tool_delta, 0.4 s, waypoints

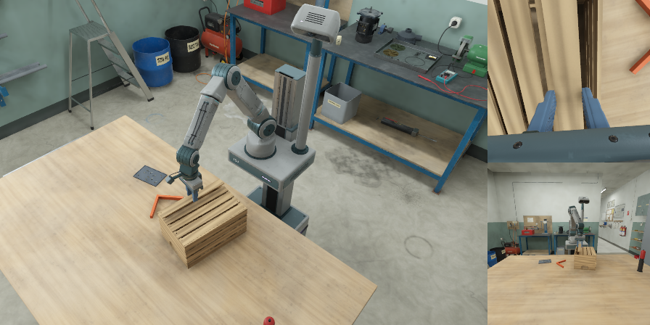R -194 1145 1016, 0 100 0, -64 0 77, 32. Base. Camera 1351, 1 68 73, 100 -2 0

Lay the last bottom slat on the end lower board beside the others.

R493526525499500502468 B500500500
